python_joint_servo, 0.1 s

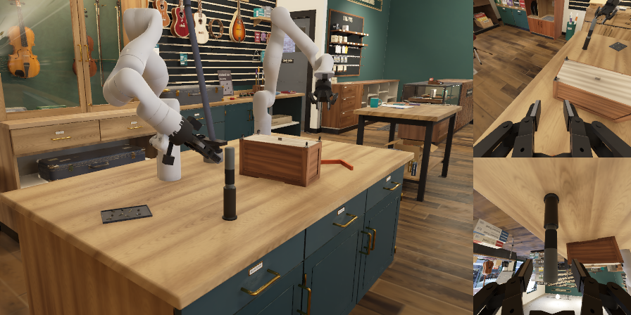R joints -51 45 0 78 -41 88 -45, 497 -543 208, 26 72 -65, -94 34 0, 60. L joints 0 11 26 126 -70 65 -51, 464 223 290, 40 -70 -59, -87 -50 0, 36. Camera 1226 -1304 464, -62 75 -24, 77 64 1
right.servo_j([-0.887, 0.790, 0.002, 1.369, -0.719, 1.538, -0.792])
right.gripper.move(0.060)
left.servo_j([0.005, 0.201, 0.447, 2.191, -1.223, 1.135, -0.885])
left.gripper.move(0.036)

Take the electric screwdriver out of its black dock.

right.servo_j([-0.866, 0.777, -0.003, 1.395, -0.729, 1.514, -0.798])
